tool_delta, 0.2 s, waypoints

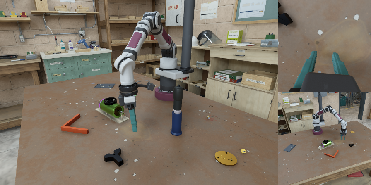R -30 351 573, 9 100 2, -4 -1 100, 34. Camera 408, -1 35 94, 100 3 0

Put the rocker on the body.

R502465507515486529500
